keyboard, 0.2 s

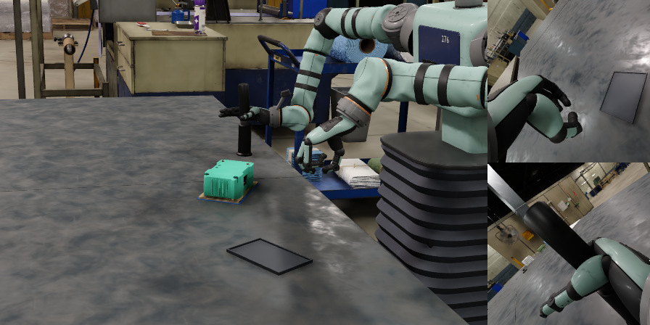R -20 439 2050, -77 2 -64, -64 4 77, 81, tips 13 -10 103, 20 86 105, 5 89 105. L 148 373 1242, 0 100 1, 97 0 25, 5, tips 14 -27 91, 15 -52 91, 5 -37 63. Base. Camera 566, 1 27 96, 100 -3 0

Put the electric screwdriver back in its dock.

R> d1 w1 L> x1
